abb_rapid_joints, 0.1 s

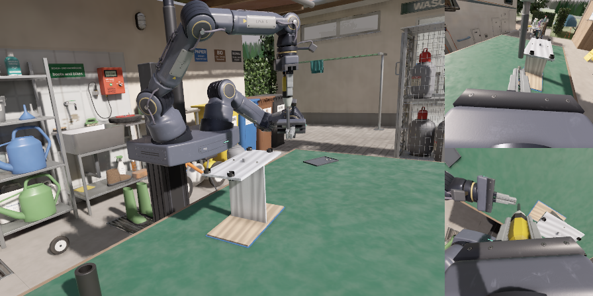R joints -17 50 40 70 -42 88 18, 472 59 381, -1 0 -100, 65 -76 0, 33. L joints 75 104 83 113 115 -39 -56, 463 82 220, 33 -92 -19, -94 -34 0, 2. Torso joints 595. Base. Camera 929 -908 436, -61 76 -23, 79 61 -7
T_ROB_R: MoveAbsJ [-16.5,49.6,40.2,70.0,-42.2,88.0,18.2], vmax, fine, tool0;
T_ROB_R: g_MoveTo 32.7;
T_ROB_L: MoveAbsJ [75.1,103.6,82.8,113.1,115.3,-39.2,-56.3], vmax, fine, tool0;
T_ROB_L: g_MoveTo 1.9;
Set_torso [595.0];
Set_base [0.0,0.0,0.0];

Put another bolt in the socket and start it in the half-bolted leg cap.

T_ROB_R: MoveAbsJ [-16.5,49.6,40.3,70.0,-42.2,88.1,18.2], vmax, fine, tool0;
T_ROB_R: g_MoveTo 0.0;
T_ROB_L: MoveAbsJ [74.3,103.2,82.8,113.4,115.0,-38.2,-54.9], vmax, fine, tool0;
T_ROB_L: g_MoveTo 0.0;
